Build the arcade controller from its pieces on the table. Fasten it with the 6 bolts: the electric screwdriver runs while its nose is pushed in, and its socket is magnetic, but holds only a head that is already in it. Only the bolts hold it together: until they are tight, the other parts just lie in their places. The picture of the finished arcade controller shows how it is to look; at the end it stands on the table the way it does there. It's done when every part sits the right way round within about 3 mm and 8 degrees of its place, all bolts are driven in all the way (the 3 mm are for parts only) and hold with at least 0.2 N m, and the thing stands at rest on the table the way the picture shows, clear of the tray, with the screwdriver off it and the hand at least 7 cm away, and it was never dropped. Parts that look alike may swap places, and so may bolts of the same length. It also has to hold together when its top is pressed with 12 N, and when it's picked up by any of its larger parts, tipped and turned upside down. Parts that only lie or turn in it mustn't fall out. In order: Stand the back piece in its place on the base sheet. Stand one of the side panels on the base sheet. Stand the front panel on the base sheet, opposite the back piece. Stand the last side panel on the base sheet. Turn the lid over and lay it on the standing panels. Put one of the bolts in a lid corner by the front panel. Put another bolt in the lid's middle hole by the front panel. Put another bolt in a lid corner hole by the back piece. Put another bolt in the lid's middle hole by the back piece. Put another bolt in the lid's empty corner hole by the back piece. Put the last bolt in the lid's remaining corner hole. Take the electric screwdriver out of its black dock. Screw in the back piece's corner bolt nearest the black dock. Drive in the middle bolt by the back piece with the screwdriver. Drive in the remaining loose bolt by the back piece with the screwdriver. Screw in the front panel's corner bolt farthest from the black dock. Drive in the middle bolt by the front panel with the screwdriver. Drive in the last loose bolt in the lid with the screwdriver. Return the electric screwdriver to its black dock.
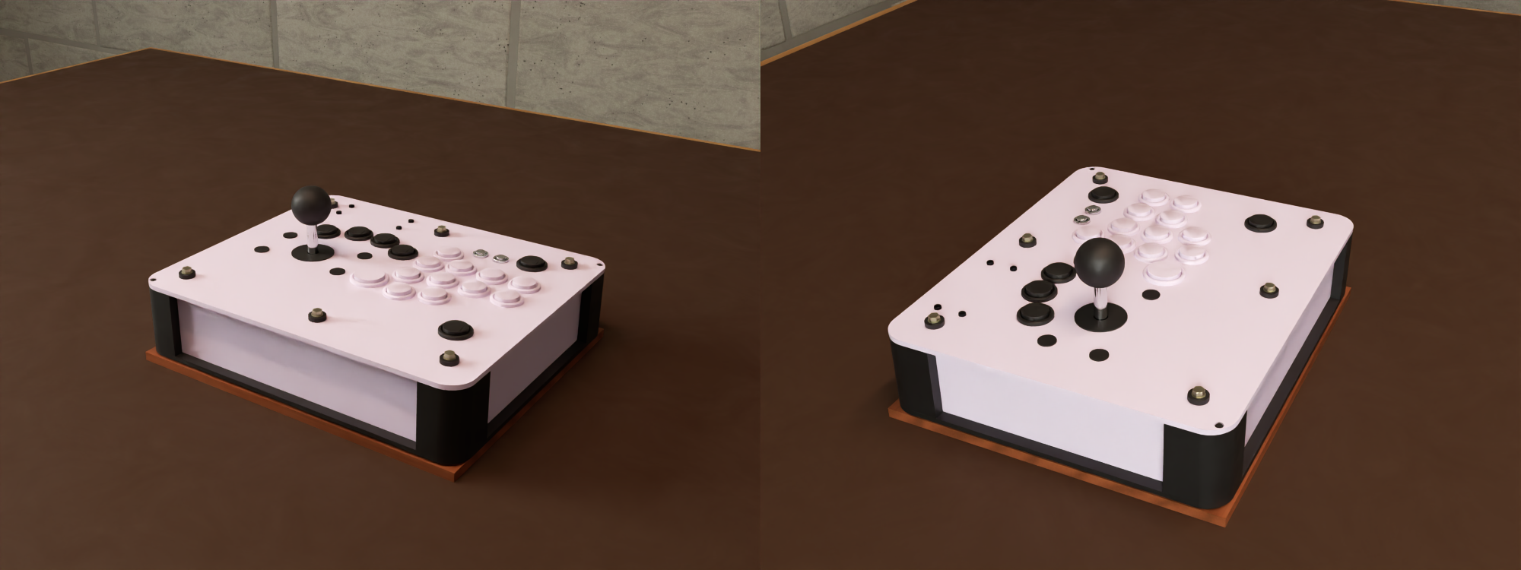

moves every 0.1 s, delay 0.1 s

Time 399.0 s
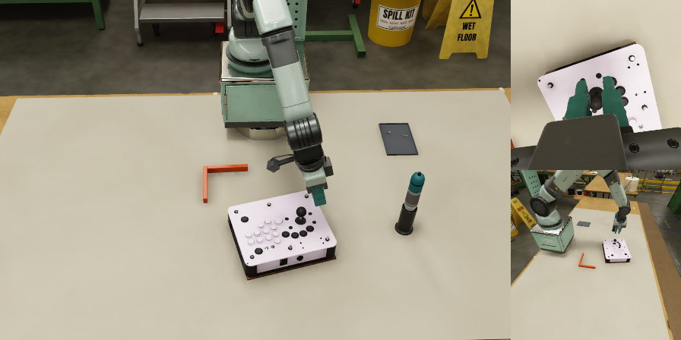C545 R539756488522598503511500401018e503637535

R528492543501523511500
R527495543502524511505e554488537
R527498544504525512500
R527500543505526512500
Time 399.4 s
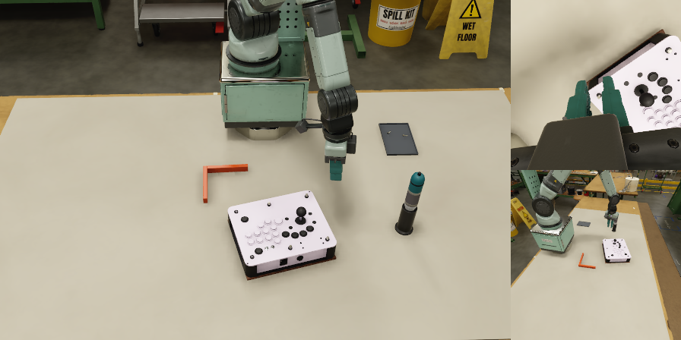C545 R551752505506600499478500402020e524629551

R528504545506528512500
R528508546507529512500
R527512546509530511500
R526514546510531511500
